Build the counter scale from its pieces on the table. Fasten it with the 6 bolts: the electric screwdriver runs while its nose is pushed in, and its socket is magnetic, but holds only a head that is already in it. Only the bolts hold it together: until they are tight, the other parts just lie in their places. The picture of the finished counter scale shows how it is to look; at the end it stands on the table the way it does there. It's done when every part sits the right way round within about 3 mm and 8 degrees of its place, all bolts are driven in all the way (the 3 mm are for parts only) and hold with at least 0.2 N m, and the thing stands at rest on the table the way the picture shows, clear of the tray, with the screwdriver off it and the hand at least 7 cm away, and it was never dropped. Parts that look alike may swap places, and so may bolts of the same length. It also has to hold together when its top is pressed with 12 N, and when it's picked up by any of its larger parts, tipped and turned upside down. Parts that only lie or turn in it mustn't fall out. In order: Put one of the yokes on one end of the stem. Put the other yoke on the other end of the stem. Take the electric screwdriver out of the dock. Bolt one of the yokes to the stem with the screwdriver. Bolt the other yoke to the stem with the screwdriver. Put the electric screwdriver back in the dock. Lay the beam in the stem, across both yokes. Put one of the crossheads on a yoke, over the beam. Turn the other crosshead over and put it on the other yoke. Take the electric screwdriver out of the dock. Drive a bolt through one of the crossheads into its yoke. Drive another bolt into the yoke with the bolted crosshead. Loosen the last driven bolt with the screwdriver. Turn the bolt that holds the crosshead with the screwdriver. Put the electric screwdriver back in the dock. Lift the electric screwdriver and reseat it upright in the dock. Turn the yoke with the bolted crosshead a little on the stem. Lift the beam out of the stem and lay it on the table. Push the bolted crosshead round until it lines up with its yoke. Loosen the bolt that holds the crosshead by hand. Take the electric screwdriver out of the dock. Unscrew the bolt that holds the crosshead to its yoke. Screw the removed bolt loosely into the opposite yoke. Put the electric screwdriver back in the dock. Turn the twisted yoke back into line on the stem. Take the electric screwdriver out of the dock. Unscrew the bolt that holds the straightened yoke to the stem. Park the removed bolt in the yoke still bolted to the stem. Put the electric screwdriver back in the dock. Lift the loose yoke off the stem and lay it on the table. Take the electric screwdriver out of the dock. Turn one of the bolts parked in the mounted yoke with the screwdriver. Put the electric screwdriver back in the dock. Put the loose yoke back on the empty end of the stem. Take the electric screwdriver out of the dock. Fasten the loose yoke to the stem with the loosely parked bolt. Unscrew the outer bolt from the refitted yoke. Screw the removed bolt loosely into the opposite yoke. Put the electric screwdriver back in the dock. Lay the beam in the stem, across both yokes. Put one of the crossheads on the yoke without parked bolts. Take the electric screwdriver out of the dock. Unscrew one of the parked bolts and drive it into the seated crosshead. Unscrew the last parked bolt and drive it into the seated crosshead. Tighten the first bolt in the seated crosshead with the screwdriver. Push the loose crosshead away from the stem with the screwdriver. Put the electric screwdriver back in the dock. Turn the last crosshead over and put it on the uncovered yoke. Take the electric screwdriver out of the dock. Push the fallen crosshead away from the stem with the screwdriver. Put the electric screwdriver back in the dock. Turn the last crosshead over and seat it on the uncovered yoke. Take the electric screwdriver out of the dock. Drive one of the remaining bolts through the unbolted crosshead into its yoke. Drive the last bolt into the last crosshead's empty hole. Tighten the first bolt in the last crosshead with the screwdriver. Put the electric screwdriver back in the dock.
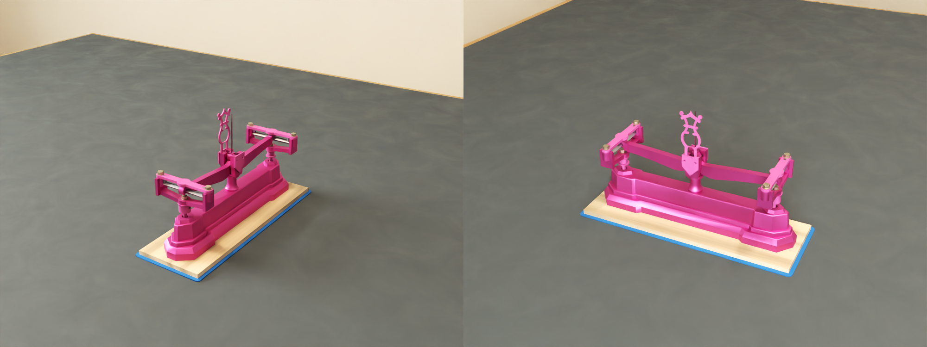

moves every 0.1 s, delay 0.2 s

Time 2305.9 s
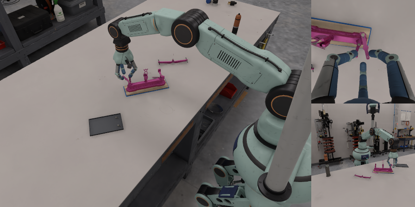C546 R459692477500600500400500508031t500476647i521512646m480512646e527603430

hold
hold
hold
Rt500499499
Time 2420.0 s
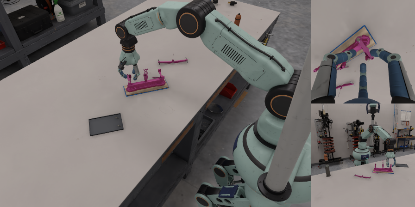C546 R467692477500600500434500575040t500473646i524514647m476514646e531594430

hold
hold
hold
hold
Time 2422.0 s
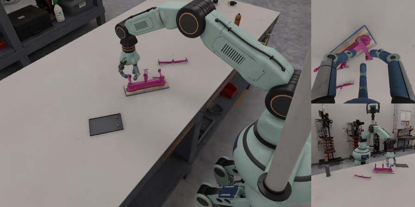C546 R467692477500600500434500575038t500473646i523514646m476514646e531594430

R500499500500498500500
R499499500i496498499
R499500500500498500500
R500500500
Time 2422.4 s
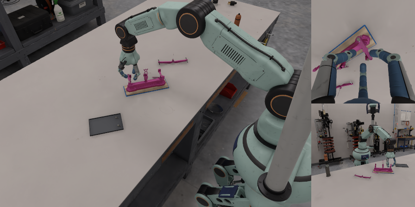C546 R467692477500600500433500574038t500473646i522513646m476514646e531594430

hold
R500499500i498499500
R500499500
Ri499499500
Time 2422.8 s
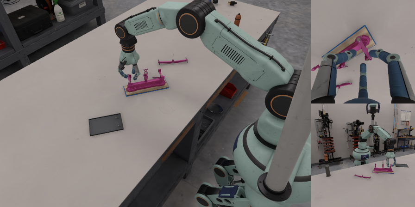C546 R466692477500600500432500573038t500473646i522513646m476514646e531594430

R501499500500501500500
Ri500499500
R501499500500501500500
R501499500500502500500i500500499
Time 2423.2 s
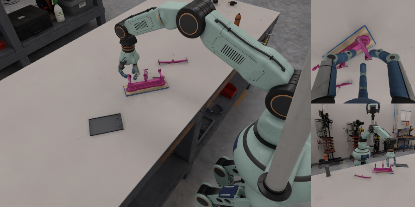C546 R466692477500600500432500573038t500473646i522513646m476514646e531594430

R501500500500502500500
hold
R501500500500501500500
R501499500i499500500
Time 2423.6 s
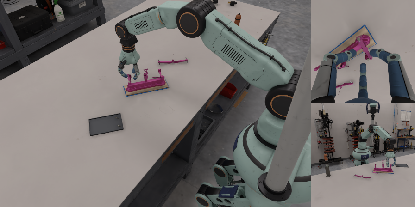C546 R467692477500600500434500575039t500473646i524513646m476514646e531594430

R500499500500501500500
Ri499500500
hold
Ri499500500
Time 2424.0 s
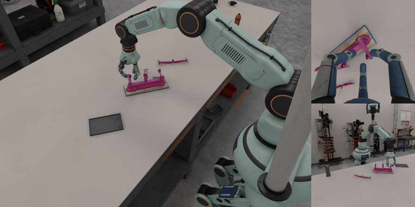C546 R467691477500600500435500576040t500473646i524514646m476514646e531593430

hold
hold
hold
hold
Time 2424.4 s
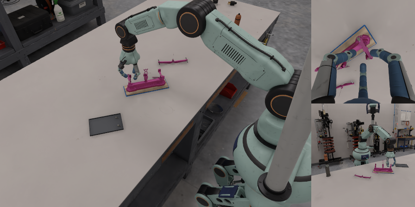C546 R467691477500600500435500576040t500473646i524514646m476514646e531594430

hold
hold
Ri500499500
hold
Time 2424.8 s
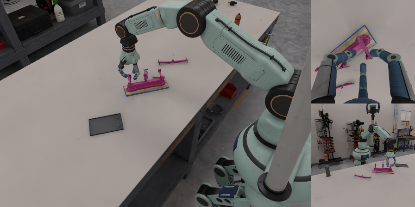C546 R467691477500600500435500576039t500473646i524514646m476514646e531594430

hold
Ri500500501
hold
hold
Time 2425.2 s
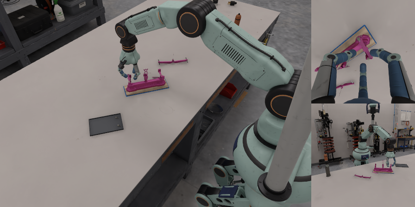C546 R467691477500600500435500576040t500473646i524514647m476514646e531594430

Ri499500499
hold
hold
hold
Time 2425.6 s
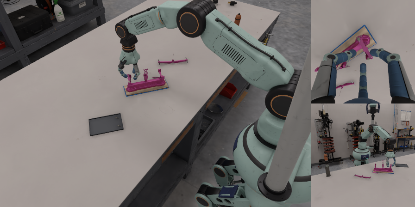C546 R467691477500600500435500576040t500473646i524514647m476514646e531594430

hold
hold
hold
hold
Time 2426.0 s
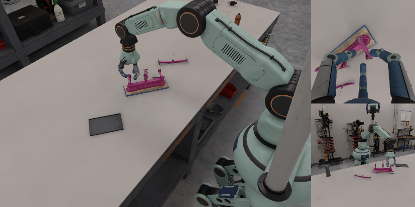C546 R467691477500600500435500576040t500473646i524514646m476514646e531594430

hold
hold
hold
hold
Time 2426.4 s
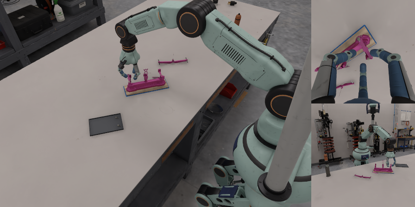C546 R467691477500600500435500576040t500473646i524514646m476514646e531594430

hold
hold
hold
hold
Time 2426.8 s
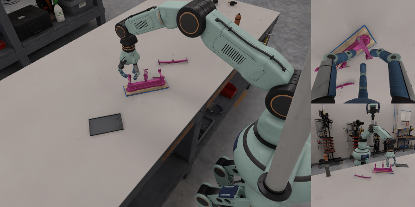C546 R467691477500600500435500576040t500473646i524514646m476514646e531594430

hold
R501500500500501500500
R501500500500502500500
R501500500
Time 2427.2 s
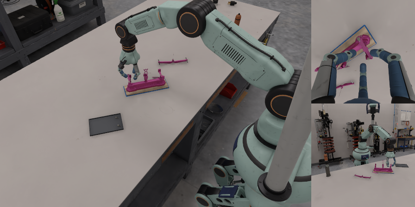C546 R467691477500600500435500576040t500473646i524514646m476514646e531594430

R501500500500501500500
hold
hold
Ri499499500
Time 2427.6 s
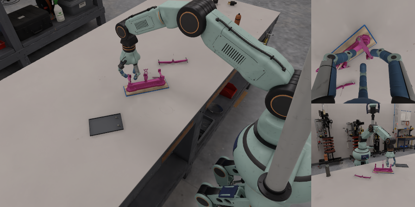C546 R467691477500600500437500577040t500473646i525514647m476514646e531593430

hold
hold
Ri498499500
hold
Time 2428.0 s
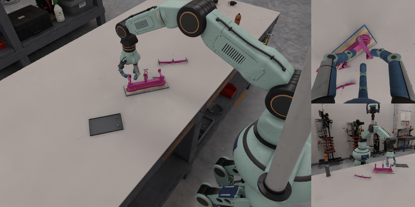C546 R467691477500600500437500577040t500473646i525514647m476514646e531593430

hold
hold
Ri497499499
hold
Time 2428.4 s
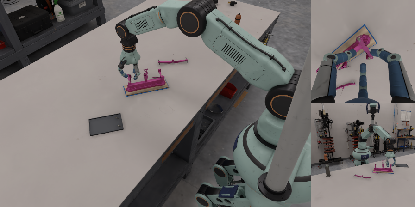C546 R467691477500600500437500577040t500473646i525514647m476514646e531593430

hold
hold
hold
hold
